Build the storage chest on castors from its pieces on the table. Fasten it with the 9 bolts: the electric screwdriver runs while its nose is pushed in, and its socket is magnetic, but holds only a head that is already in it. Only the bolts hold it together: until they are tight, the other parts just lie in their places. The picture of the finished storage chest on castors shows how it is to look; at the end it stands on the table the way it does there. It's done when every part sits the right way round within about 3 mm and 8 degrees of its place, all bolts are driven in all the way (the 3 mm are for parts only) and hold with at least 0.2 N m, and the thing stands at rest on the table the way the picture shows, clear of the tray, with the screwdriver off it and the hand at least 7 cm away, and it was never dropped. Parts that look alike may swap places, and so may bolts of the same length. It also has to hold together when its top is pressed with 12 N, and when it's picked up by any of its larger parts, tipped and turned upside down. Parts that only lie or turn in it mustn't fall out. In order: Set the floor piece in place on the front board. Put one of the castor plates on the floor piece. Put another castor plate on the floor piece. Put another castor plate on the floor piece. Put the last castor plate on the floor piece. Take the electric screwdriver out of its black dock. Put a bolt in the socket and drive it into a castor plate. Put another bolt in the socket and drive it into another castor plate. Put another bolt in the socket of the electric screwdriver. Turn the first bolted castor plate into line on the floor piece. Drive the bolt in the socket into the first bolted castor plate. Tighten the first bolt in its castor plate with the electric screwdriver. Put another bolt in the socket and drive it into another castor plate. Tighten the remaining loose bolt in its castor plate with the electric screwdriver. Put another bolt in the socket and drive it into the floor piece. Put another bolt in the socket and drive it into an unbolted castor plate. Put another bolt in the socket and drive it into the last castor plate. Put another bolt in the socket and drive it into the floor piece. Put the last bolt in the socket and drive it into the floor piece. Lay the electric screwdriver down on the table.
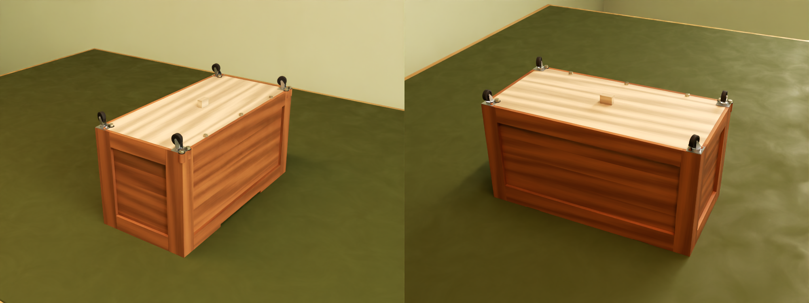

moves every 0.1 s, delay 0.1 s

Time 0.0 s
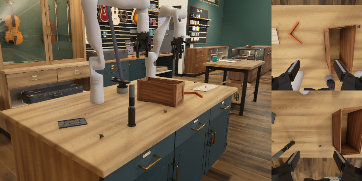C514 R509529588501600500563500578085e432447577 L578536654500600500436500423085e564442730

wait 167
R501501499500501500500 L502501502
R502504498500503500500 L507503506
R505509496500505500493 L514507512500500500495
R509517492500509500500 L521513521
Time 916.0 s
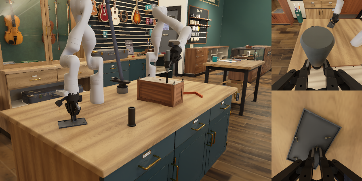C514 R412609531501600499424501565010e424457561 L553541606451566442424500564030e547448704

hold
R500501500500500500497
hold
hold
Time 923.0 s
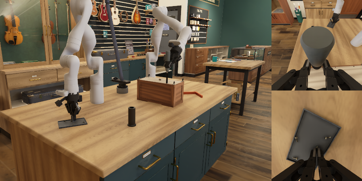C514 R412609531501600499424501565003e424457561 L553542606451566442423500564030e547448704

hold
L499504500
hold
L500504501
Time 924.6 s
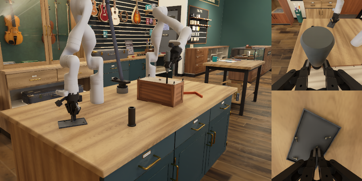C514 R412609531501600499424501565003e424457561 L553542606451566442423500564030e547448704

L500503499
L500502499
L500501499
L500500500
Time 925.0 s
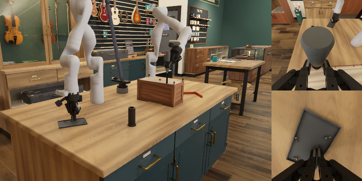C514 R412609531501600499424501565003e424457561 L553542606451566443423499564030e547448704

hold
hold
hold
hold
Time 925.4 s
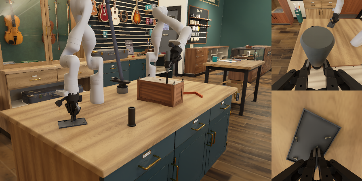C514 R412609531501600499424501565003e424457561 L553541606451566443423499564030e547448704

hold
hold
hold
hold
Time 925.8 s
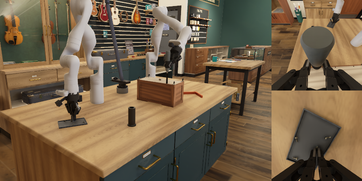C514 R412609531501600499424501565003e424457561 L553541606451566443423499564030e547448704

hold
hold
hold
hold
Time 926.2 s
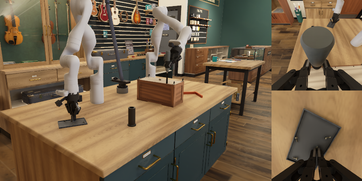C514 R412609531501600499424501565003e424457561 L553541606451566443423499564030e547448704

hold
hold
hold
hold
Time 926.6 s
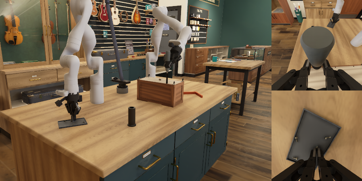C514 R412609531501600499424501565003e424457561 L553541606451566443423499564030e547448704

hold
hold
hold
hold
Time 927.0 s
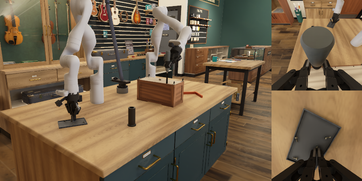C514 R412609531501600499424501565003e424457561 L553541606451566443423499564030e547448704

hold
hold
hold
hold
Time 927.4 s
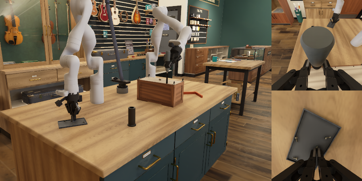C514 R412609531501600499424501565003e424457561 L553541606451566443423499564030e547448704

hold
hold
hold
hold
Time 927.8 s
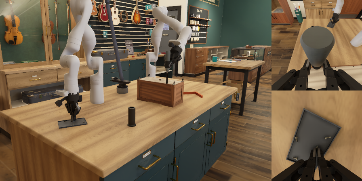C514 R412609531501600499424501565003e424457561 L553541606451566443423499564030e547448704

hold
hold
hold
hold
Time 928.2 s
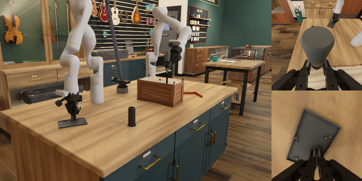C514 R412609531501600499424501565003e424457561 L553541606451566443423499564030e547448704

hold
hold
hold
hold
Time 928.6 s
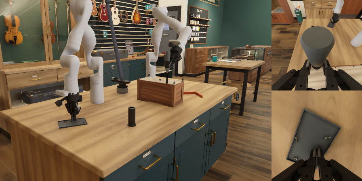C514 R412609531501600499424501565003e424457561 L553541606451566443423499564030e547448704

R500498500 L501501498501500501500
R500492500 L504501496503500504500
R502485500500498500500 L508501494506500508500
R507478501502493498500 L511501492508500511500
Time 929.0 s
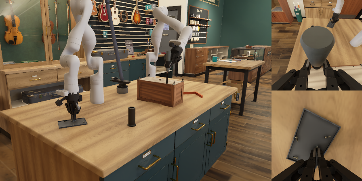C514 R412607531501600499424501565003e425455564 L554541605449566445424494564030e550451700

R512478505504488497500 L512502491509500512500
R514481506505485496500 L513503490510499512500
R517487509506483495500 L513504490510499512500
R516490508506482494500 L512504490510500512500
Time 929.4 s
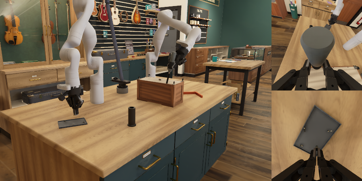C514 R418599533505600505414502551003e425451570 L560543601437563454427472562030e560461688

R517491508506482493500 L510500492508499509500
R517490509506483493500 L505492496
R519490510505483493500 L500478498e494495503
R519491509505483492500 L494465498499499498500
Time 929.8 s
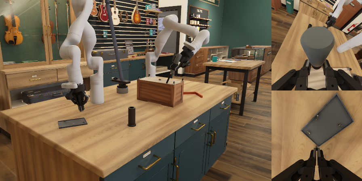C514 R425595537511598515404507527003e422451570 L563542599431560460430459558030e564466684

R519492509505482491500 L483460495497499496500
R518493510504483491500 L468464492495498493500
R518493510504483491500 L455471489494497492500
R519492510504483490500 L450474487493496490500
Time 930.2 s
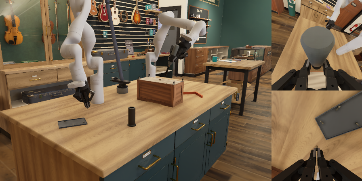C514 R433591541518595524402518503003e420452569 L553528596436562455426466559030e552456692

R519492509503483490500 L451476487493495489500
R518492509503484490500 L451477487492495490500
R518492509503484489500 L451478488492496490500
R518492509503484489500 L453479490493496490500
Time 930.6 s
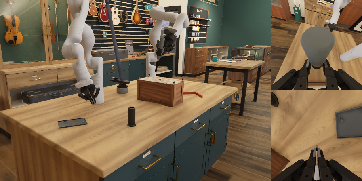C514 R441587545524591534407531480003e417453568 L532518590448565445419483557030e536447705

R519492509502485488500 L456481491494496491500
R520493509502485488500 L464485493495497493500
R518493508502485488500 L475492495496498495500
R517493509502485487500 L488500497497498497500
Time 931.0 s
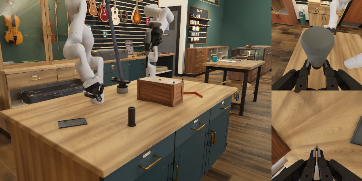C514 R449584549530586542421547461003e415456565 L515512587458566438416497554030e528443713

R517492509501485487500 L496504499
R517491508501486487500 L500504500
R518491508501486486500
R516492508501487486500
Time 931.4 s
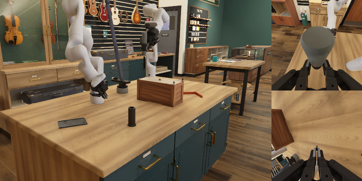C514 R456580553535579551441560447003e411459561 L513513587460566436415499553030e528443714

R518491509500487485500
R517491509500487485500e487511490
R518491508500487485500
R518491508500488485500
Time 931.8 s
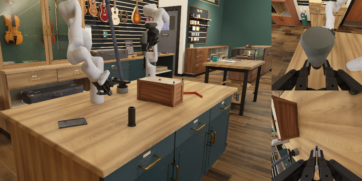C514 R463576556540571558466570437003e407463558 L514513587460566436415499553030e528443714

R518491509499488484500
R518490508499489484500
R519490508499489484500
R519492508499490484500 L500499500
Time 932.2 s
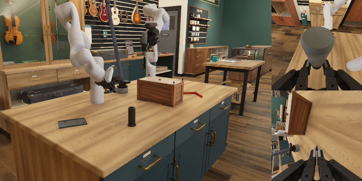C514 R471572560544563564494574432003e404467554 L514513587460566436415499553030e528443714

R519493509499490483500
R518493509499490483500
R518491509499490483500
R518490509498491483500
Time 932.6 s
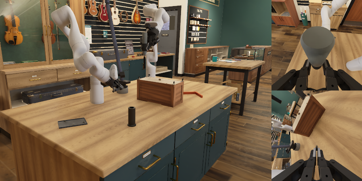C514 R478569564548553570522570432003e401474548 L514513587460566436415499553030e528443714

R518490509498492482500
R517490508498493482500
R517491508498493482500
R518490509498493482500
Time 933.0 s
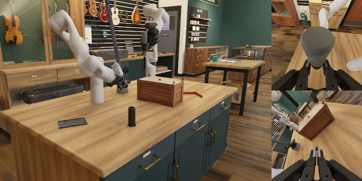C514 R486565567552542574547559434003e398481544 L514513587460566436415499553030e528443714

R518491509498493482500
R517491508497494481500
R517492508497495481500
R517492509497495481500
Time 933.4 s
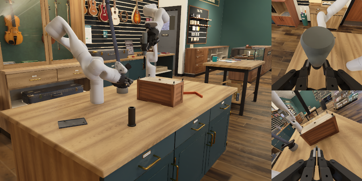C514 R493561571554531578567541438003e395490538 L514513587460566436415499553030e528443714

R517491510498495481500
R518491510498496481500
R519490510497497482500
R520490511497498482500
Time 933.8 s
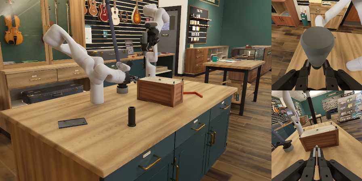C514 R501557575556519581579518441003e395501533 L514513587460566436415499553030e528443714

R520490513497498484500
R519493517498499489500
R516494519499500494500
R510497515
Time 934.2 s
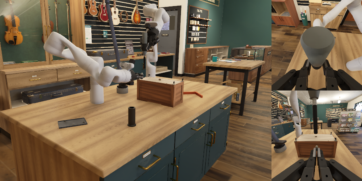C514 R509554581556512582582500443003e397508529 L514513587460566436415499553030e528443714

R505499508
R502500504
hold
hold
